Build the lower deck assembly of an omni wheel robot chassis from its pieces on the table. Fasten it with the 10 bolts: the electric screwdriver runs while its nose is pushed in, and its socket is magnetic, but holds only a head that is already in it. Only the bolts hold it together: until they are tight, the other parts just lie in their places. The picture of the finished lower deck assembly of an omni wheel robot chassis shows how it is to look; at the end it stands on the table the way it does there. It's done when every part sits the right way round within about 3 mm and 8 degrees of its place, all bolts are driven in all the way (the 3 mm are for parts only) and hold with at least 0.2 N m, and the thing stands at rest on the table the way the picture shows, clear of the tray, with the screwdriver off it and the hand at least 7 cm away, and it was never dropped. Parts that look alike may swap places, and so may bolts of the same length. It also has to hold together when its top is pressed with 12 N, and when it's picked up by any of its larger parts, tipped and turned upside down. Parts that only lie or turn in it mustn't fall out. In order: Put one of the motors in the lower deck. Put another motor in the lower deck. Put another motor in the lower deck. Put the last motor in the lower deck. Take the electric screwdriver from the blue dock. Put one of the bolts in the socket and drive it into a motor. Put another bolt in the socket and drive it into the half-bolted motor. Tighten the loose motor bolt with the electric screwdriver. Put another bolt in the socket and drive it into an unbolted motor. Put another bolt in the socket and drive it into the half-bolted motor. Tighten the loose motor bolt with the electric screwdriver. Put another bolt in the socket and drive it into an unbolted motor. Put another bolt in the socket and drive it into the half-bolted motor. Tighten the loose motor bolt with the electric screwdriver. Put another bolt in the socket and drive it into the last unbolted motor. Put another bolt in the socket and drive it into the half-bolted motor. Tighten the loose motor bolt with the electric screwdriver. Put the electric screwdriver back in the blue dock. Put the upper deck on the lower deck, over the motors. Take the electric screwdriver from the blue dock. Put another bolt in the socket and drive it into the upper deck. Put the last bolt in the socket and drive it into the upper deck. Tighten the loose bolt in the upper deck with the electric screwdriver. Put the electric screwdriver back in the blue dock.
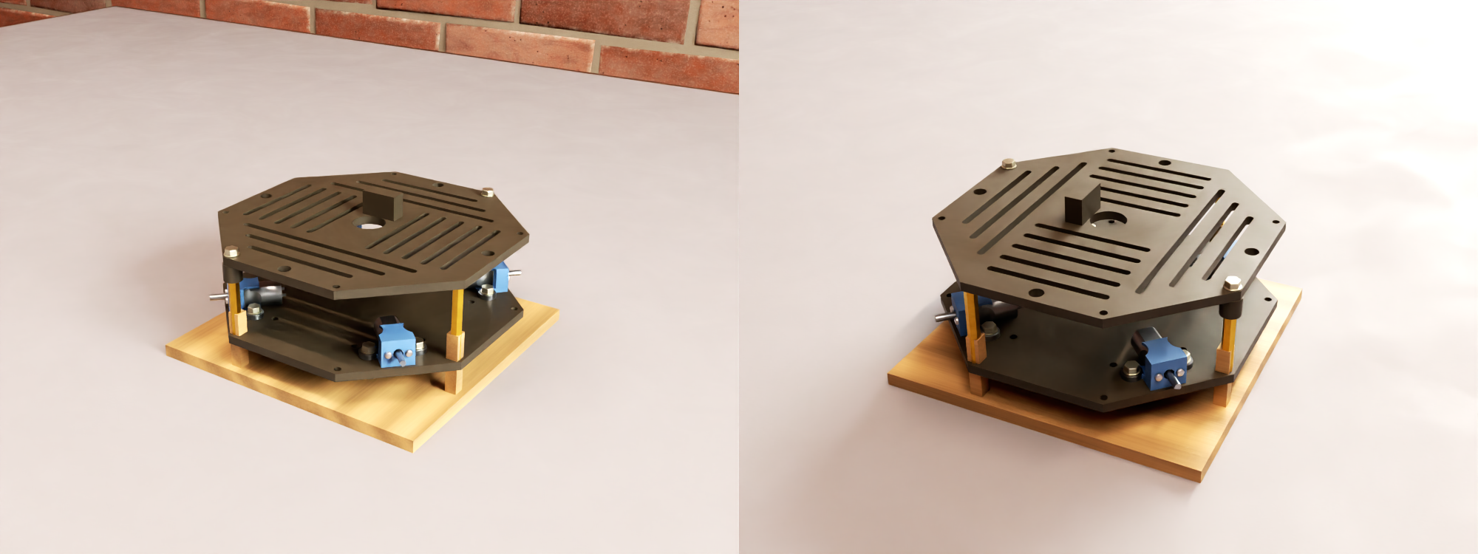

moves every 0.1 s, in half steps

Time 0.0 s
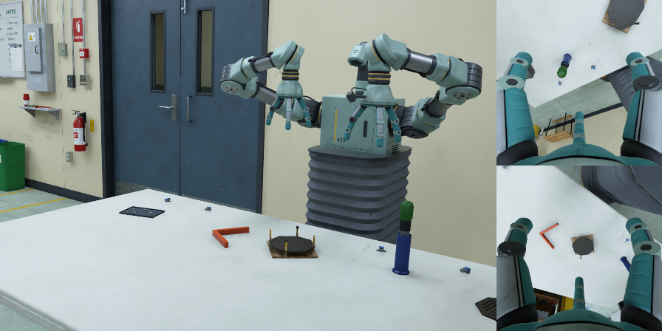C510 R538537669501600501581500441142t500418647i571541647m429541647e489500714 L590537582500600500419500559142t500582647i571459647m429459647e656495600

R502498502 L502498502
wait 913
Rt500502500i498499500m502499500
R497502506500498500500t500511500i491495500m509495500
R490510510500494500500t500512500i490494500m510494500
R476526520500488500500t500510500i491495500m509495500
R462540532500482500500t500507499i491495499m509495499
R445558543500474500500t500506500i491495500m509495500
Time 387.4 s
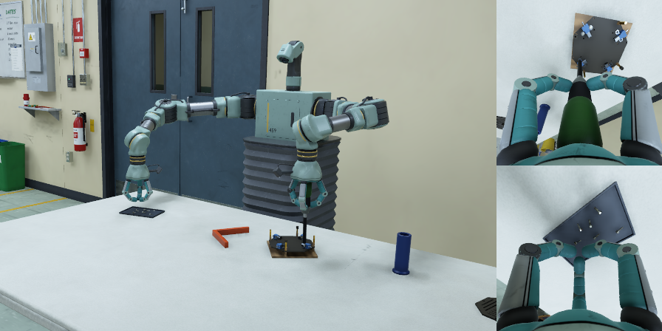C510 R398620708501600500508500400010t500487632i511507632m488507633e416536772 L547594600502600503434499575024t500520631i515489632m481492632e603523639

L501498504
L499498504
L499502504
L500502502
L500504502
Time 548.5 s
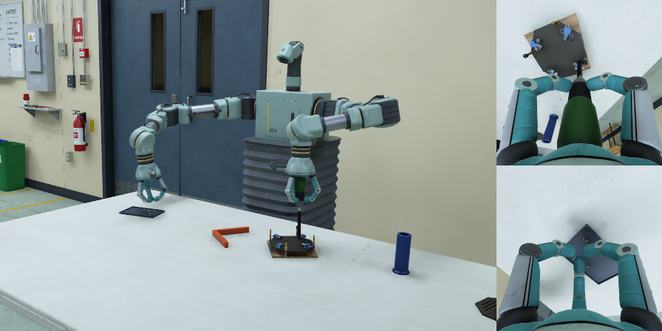C510 R414617696515599498402515511010t500487633i511506633m489507633e418540764 L545596626501600496473504596024t500520631i515489631m481492632e613522641

hold
L504496503
hold
L501498504
hold
L499498504
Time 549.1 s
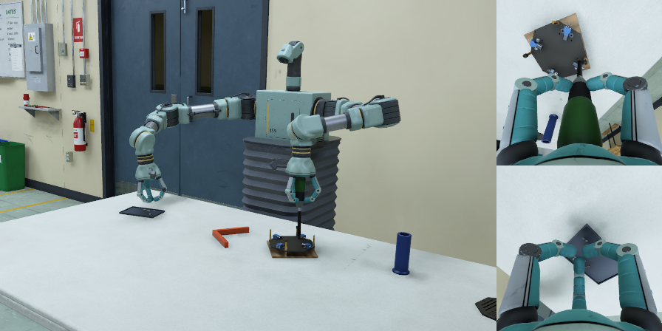C510 R414617696515599498402515511010t500487633i511506633m489507633e418540764 L545596627501600496472504596024t500520631i515489631m481492632e613522641

hold
L500498502
hold
L502498500
hold
L504498501
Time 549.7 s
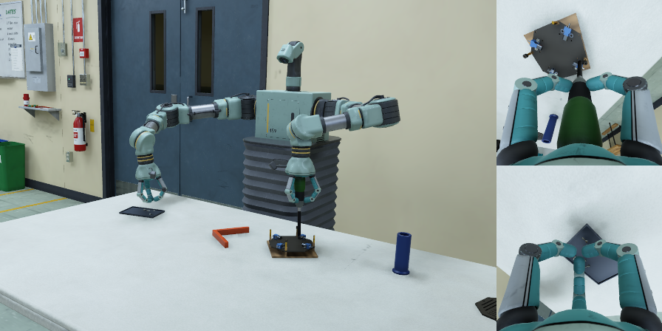C510 R414617696515599498402516511010t500487633i511506633m489507633e418540764 L545596627501600496473504596024t500520631i515489631m481492632e613522641

L504498503
hold
L501500504i478512481
L499500504
hold
L502498502
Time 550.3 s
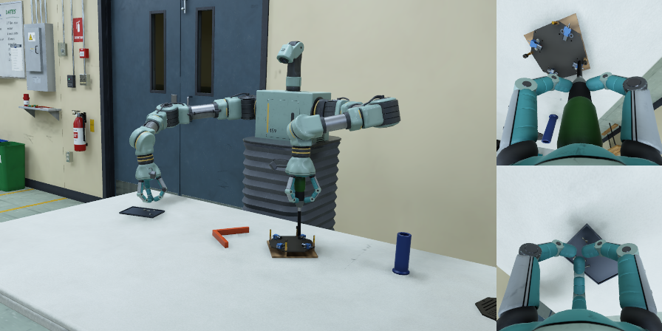C510 R414617696515599498402516511010t500487633i511506633m489507633e418540764 L545596627501600496472504596024t500520631i515489631m481492632e613522641

hold
hold
L502498502
hold
hold
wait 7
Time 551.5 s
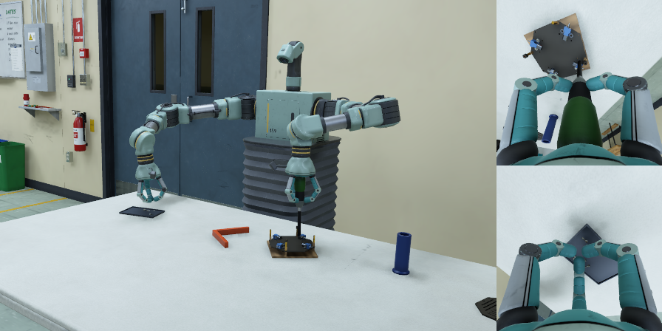C510 R414617696515599498402516511010t500487633i511506633m489507633e418540764 L545596627501600496473504596024t500520631i515489631m481492632e613522641

hold
hold
hold
hold
hold
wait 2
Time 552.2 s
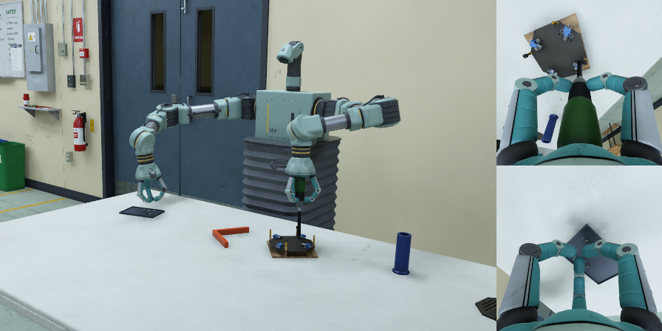C510 R414617696515599498402516511010t500487633i511506633m489507633e418540764 L545596627501600496473504596024t500520631i515489631m481492632e613522641

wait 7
Li479513481
hold
hold
L502500502
L500502502
L502506502
L502510502
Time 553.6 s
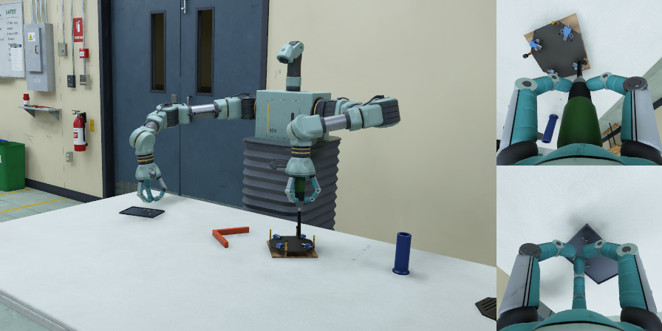C510 R414617696515599498402515511010t500487633i511506633m489507633e418540764 L545596627501600496472504596024t500520631i515489631m481492632e613522641

L502510502
L502510502
L502508500m524510483
Li478513481
hold
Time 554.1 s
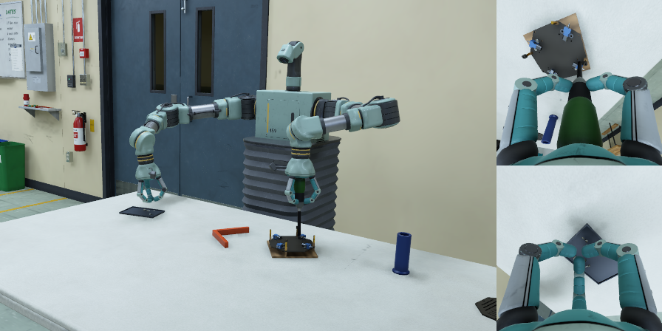C510 R414617696515599498402516511010t500487633i511506633m489507633e419540764 L545597627501600496472505596024t500520631i515489631m481492632e613523641

L502506502
hold
hold
hold
hold
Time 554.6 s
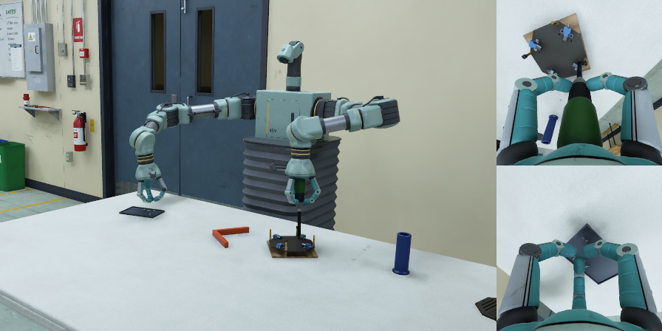C510 R414617696515599498402516511010t500487633i511506633m489507633e419540764 L545597627501600496472505596024t500520631i515489631m481492632e613523641

hold
hold
hold
hold
hold
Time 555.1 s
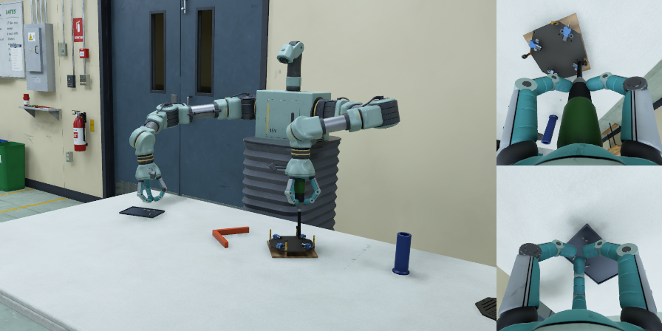C510 R414617696515599498402516511010t500487633i511506633m489507633e419540764 L545597627501600496472505596024t500520631i515489631m481492632e613523641

hold
hold
hold
hold
hold
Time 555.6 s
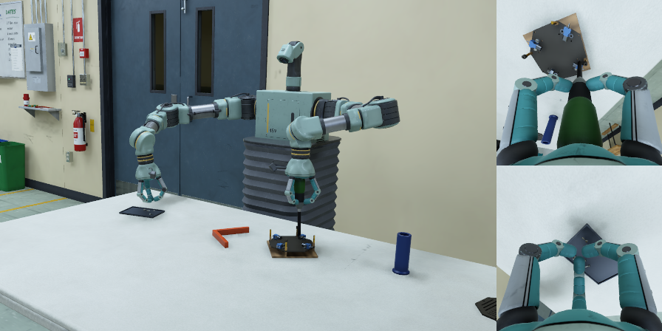C510 R414617696515599498402516511010t500487633i511506633m489507633e419540764 L545597627501600496472505596024t500520631i515489631m481492632e613523641

L502500502
L502498502
L502496502
L502494502
hold
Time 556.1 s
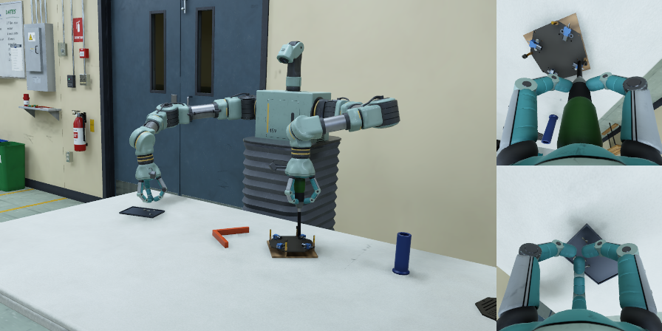C510 R414617696515599498402516511010t500487633i511506633m489507633e419540764 L545597627501600496472504596024t500520631i515489631m481492632e613523641

hold
Li478513480
hold
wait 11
L502498502t500489493i483511486m519508488
L502500502t500496498i493504496m507503497
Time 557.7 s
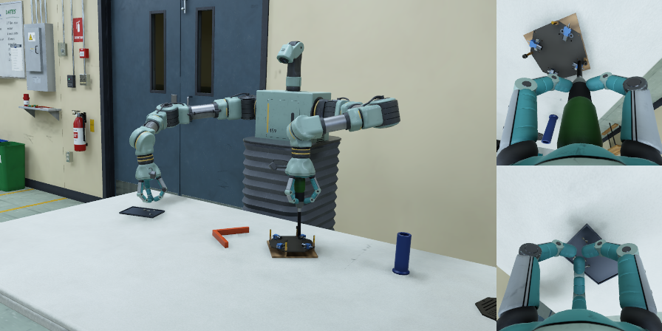C510 R414617696515599498402515511010t500487633i511506633m489507633e418540764 L545597627501600496473504596024t500520631i515489631m481492632e613523641

Lt500501500i500500501m500500501
Lt500502500i501499500m499499500
hold
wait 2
Lt500500499
L502502502
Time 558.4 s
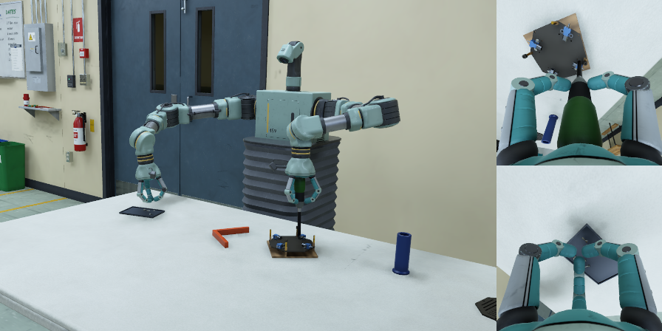C510 R414617696515599498402516511010t500487633i511506633m489507633e419540764 L545597627501600496472504596029t500522631i517488632m479491632e613523641

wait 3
Li499501499
hold
hold
Lt500502500i501500499m499500499
Lt500503500i502499499m498499499
Li502499500m497499500
Lt500501500m498499500
Lt500500501i503499501m500499501
Lm501498500
Lt500501501i503500501
Lt500501501m501499500
Lt500498501i500501501m501500501
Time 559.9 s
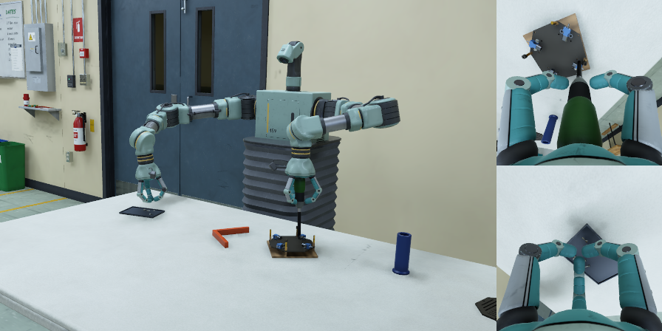C510 R414617696515599498402516511010t500487633i511506633m489507633e419540764 L545597627501600496473504596035t500526632i521487632m477488632e613523641

Lt500495501i497503501m509504501
Li496503500m504502500
Lt500496500i496503500m502501500
Lt500501500i495503500m500500499
Lt500500499i498501499m504502498
Lt500492495i488507492m515508491
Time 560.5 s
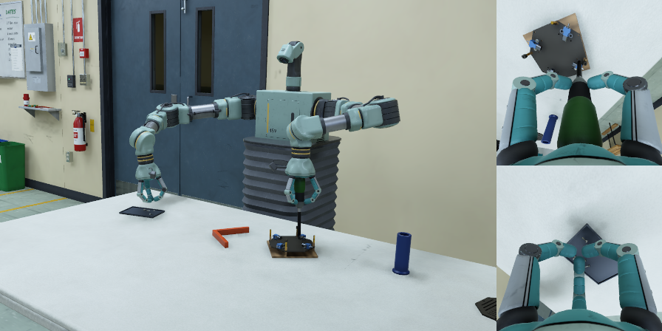C510 R414617696515599498402516511010t500487633i511506633m489507633e419540764 L545597627501600496473504596028t500522633i518490633m480489633e613523641

Lt500485490i480511483m523513482
Lt500482488i476514479m526515478
L502502502
L502506502i477513480
L502510502t500484489i478512481
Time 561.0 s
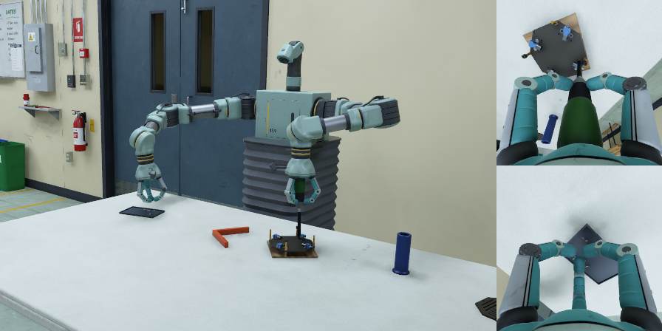C510 R414617696515599498402515511010t500487633i511506633m489507633e419540764 L545597627501600496473504596024t500520631i516491632m482490632e613523641

L502516502m524514479
L502518500m524514480
L502518500t500485490i479512482
hold
L504516501
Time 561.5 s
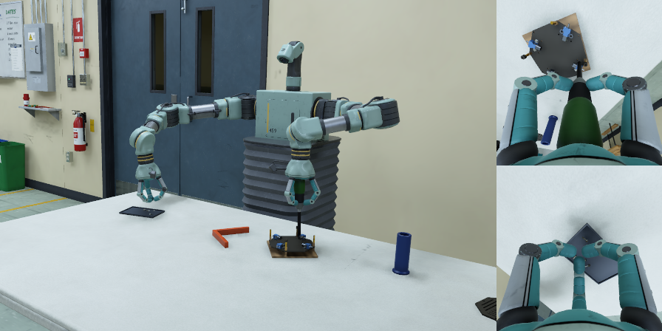C510 R414617696515599498402516511010t500487633i511506633m489507633e419540764 L545598627501600496472505596024t500519631i516491632m482490632e612523641

L504516503
hold
L504516503
hold
hold
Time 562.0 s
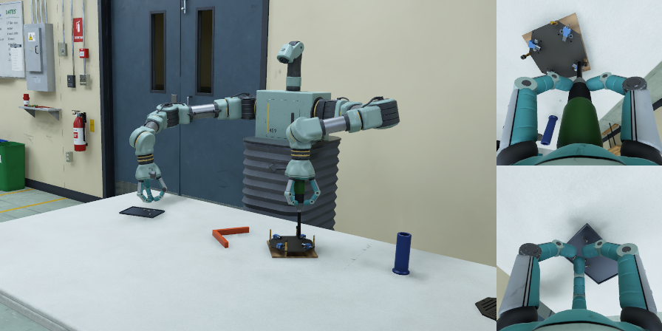C510 R414617696515599498402516511010t500487633i511506633m489507633e419540764 L545598627501600496472505596024t500519631i516491632m482490632e612523641

L502516502
hold
L502516500
hold
hold
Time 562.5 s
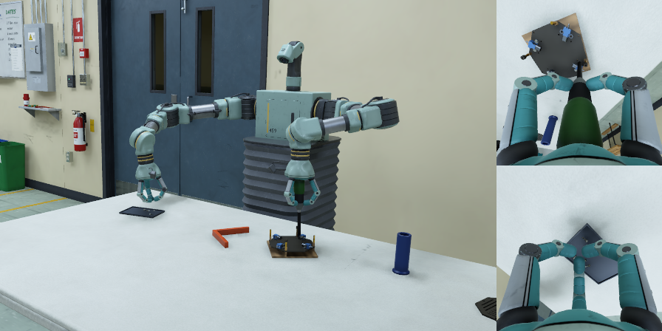C510 R414617696515599498402516511010t500487633i511506633m489507633e419540764 L545598627502600496472505596024t500519631i516491631m482490632e612524641

L504516503
hold
L504516503
hold
L506516503
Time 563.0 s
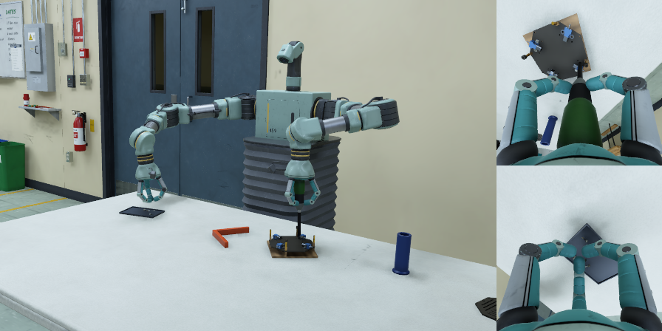C510 R414617696515599498402516511010t500487633i511506633m489507633e419540764 L545598627501600495472505596024t500520631i513487631m479493632e612524641

hold
L506518503
hold
hold
hold
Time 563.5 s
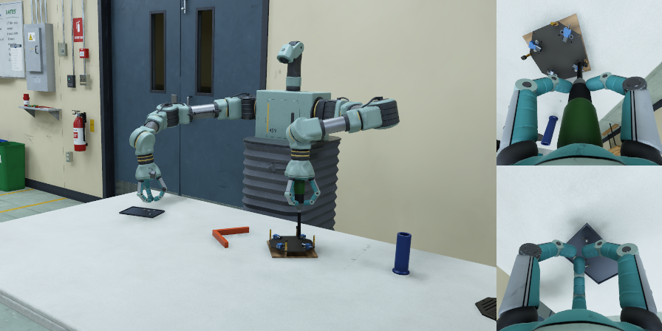C510 R414617696515599498402516511010t500487633i511506633m489507633e419540764 L545598627501600495472505596024t500519631i514488631m480492632e612524641

hold
hold
hold
hold
hold
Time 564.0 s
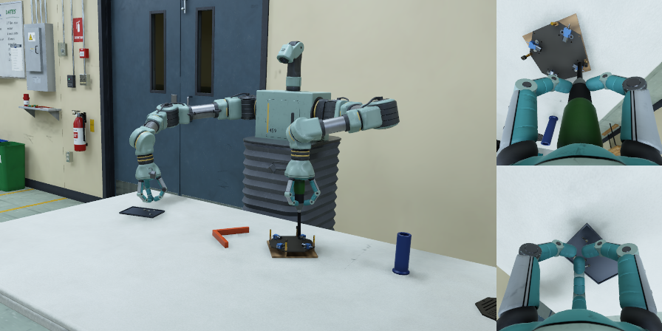C510 R414617696515599498402516511010t500487633i511506633m489507633e419540764 L545598627501600495472505596024t500519631i514488631m480492632e612524641

hold
hold
hold
L506514503
L504512503
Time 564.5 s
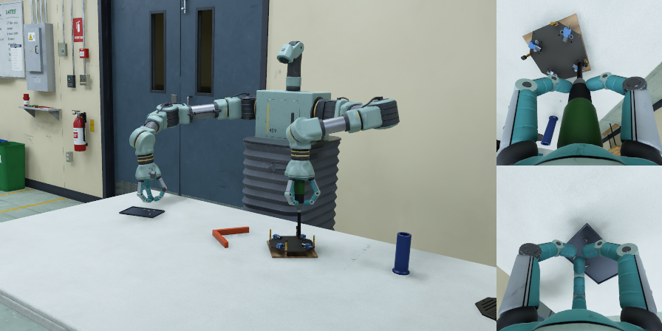C510 R414617696515599498402516511010t500487633i511506633m489507633e419540764 L545598627501600495472505596024t500519631i514488631m480492632e612524641

L504506503
L504500503
L504496503
L504494503m526511481
L502496502
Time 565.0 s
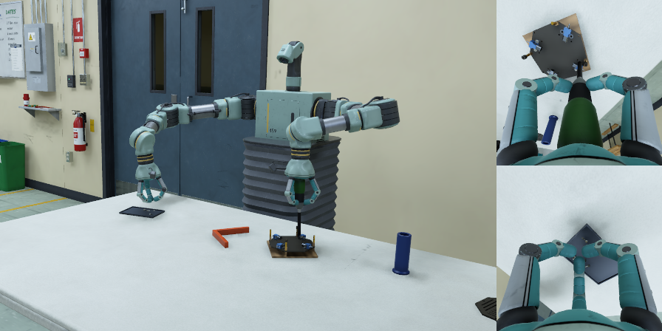C510 R414617696515599498402516511010t500487633i511506633m489507633e419540764 L545597627501600496472504596024t500520631i514488631m480492632e612523641

Lm525511481
hold
hold
Li482513483
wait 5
Lm524512481
hold
hold
hold
hold
Li481513483
hold
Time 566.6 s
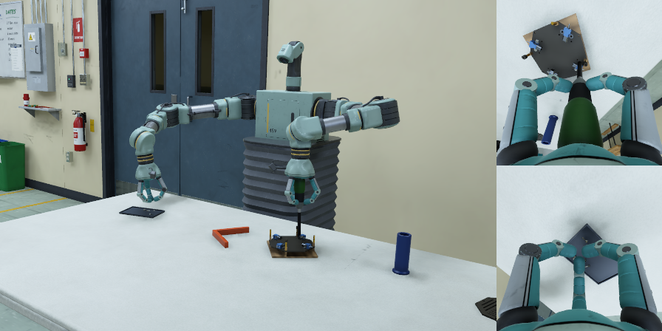C510 R414617696515599498402516511010t500487633i511506633m489507633e418540764 L545597627501600496472504596024t500520631i514489631m480492632e612523641

hold
hold
hold
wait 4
Li481512483
hold
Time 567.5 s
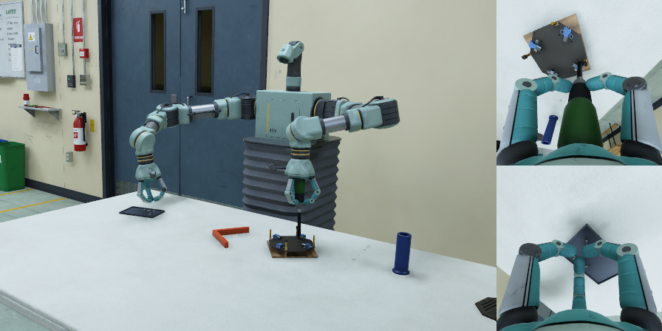C510 R414617696515599498402516511010t500487633i511506633m489507633e418540764 L545597627501600496472504596024t500520631i514488631m480492632e612523641

L500500500503498496500
L494500497506498491500
L485500491509498483500
L477502484515498472500
L467504478521498463500
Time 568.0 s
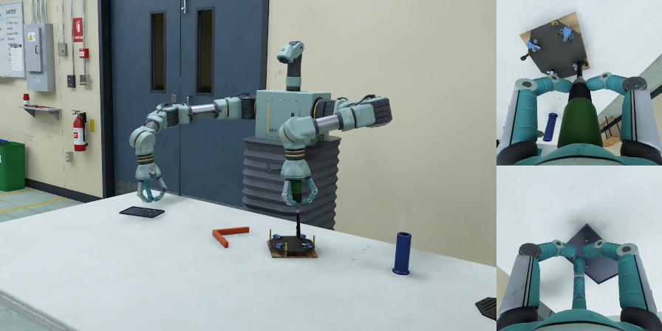C510 R414617696515599498402515511010t500487633i511506633m489507633e418540764 L542597625511599501472502596024t500520631i514489631m480492632e606522640

L460508474526496456500
L458510474527496454500
L462510477524498458500
L469506482519498465500
L477494490513498476500m523513482
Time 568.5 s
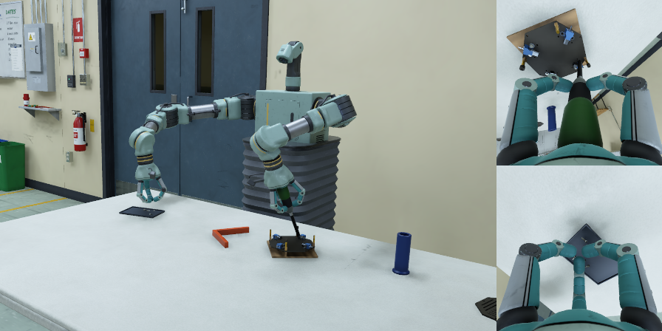C510 R414617696516599499402516511010t500487633i511506633m489507633e418540764 L535600620537591518469494595024t500520631i514489632m480492632e577522640

L489478496
L504460499500500502500
L524448500494498519500
L553446501489496539500
L577448502486494556500
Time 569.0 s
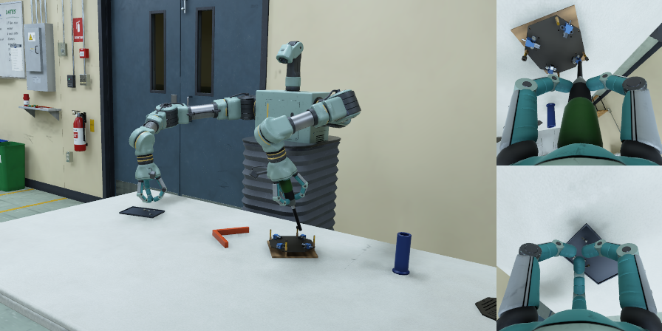C510 R414617696516599498402516511010t500487633i511506633m489507633e418540765 L538592620529594517468493595024t500520631i514489631m480492633e580518640

L589460504484494566500
L589474504484494566500t500486490
L569496502486494552500
L546512502489494537500i481511484
L524520502
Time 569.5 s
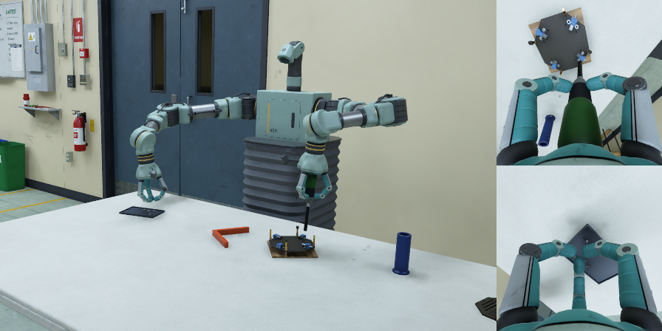C510 R414617696515599498402515511010t500487633i511506633m489507633e418540764 L552591619492599508468490594024t500520631i514489631m480492633e619521643

L511518504498498510500
L504510503
hold
hold
hold
hold
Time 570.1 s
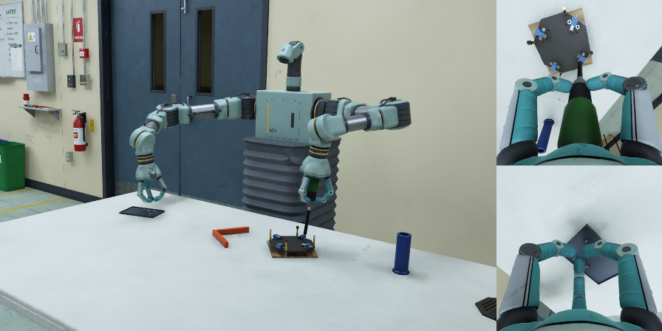C510 R414617696515599499402515511010t500487633i511506633m489507633e418540764 L552593619489599508468489594024t500520631i514488631m480492633e623524644

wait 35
L502498502
L502506502500496500500
L502512502500494500500
L502512502
L500508502
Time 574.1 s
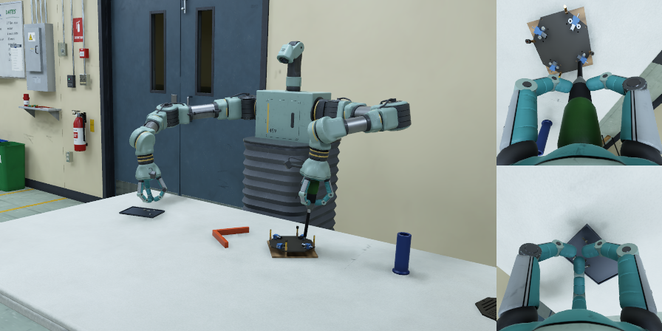C510 R414617696515599499402515511010t500487633i511506633m489507633e418540764 L552595619489599508466489593024t500520631i514488631m480492633e623525644

L500506502
L500502502500494498500
L500500502500480498500
L502500502503464496500
L504500503505448495500
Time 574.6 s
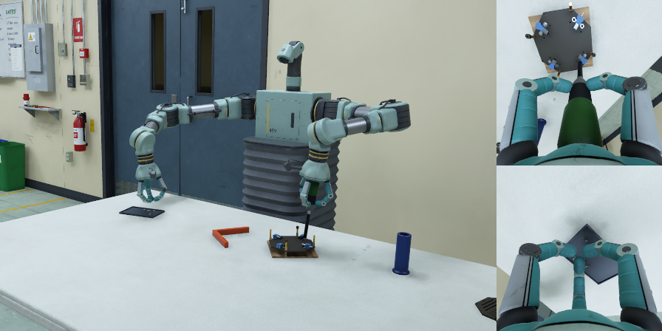C510 R414617696515599498402515511010t500487633i511506633m489507633e418540764 L552596619489599507455489588024t500520631i514488631m480492632e623525644

L504500503505434495500
L501500504505424493500
L501500504507416493500t500485490
L500500502508414491500i481511483
L500498502508414491500
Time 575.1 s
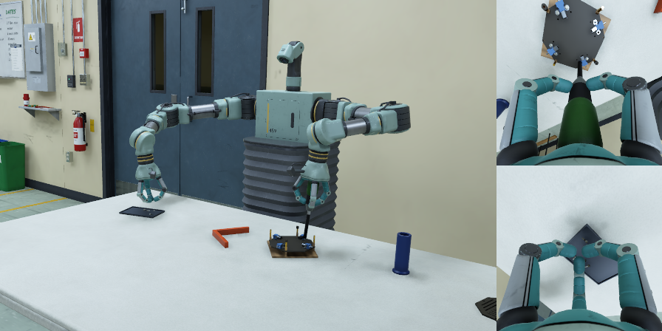C510 R414617696515599499402515511010t500487633i511506633m489507633e418540764 L553597619490599507419488558024t500520631i514489631m480492633e623527644

L502498500508416491500
L502498500507420493500
L504498501507426493500
L504498503505438495500
L504498503503458496500
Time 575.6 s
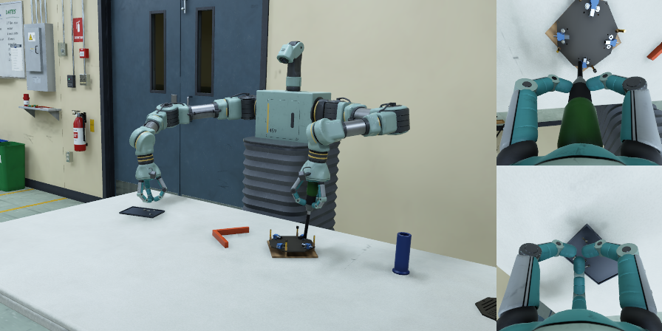C510 R414617696515599498402515511010t500487633i511506633m489507633e418540764 L553597619491599507401491505024t500520631i514489631m480492632e622528644

L501498504
hold
hold
hold
hold
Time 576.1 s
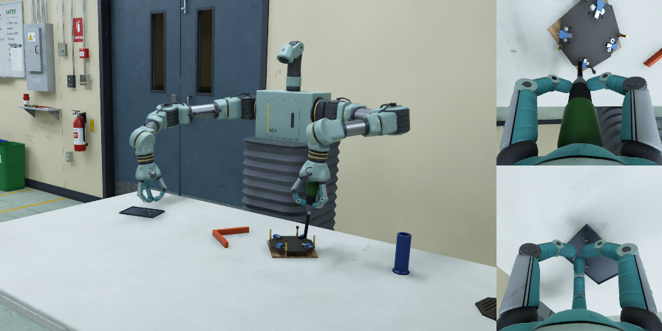C510 R414617696515599498402515511010t500487633i511506633m489507633e418540764 L553597619491599506400491498024t500520631i514488631m480492632e623528644

hold
hold
hold
hold
hold
